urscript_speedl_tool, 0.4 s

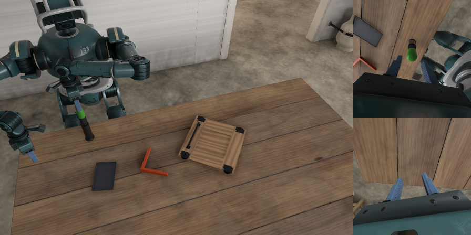R -607 924 645, 0 100 0, 59 0 -81, 50. L -452 844 866, -1 100 -1, -45 0 89, 52. Base. Camera 1847, 0 73 68, 100 0 0

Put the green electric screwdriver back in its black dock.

speedl(in_tool([0.000, 0.000, 0.000, 0.00, 0.00, 0.00]), a=5) # right
rq_move(139) # right
speedl(in_tool([0.003, -0.001, -0.050, 0.00, 0.00, 0.00]), a=5) # left
rq_move(135) # left
set_base([0.000, 0.000, 0.000])
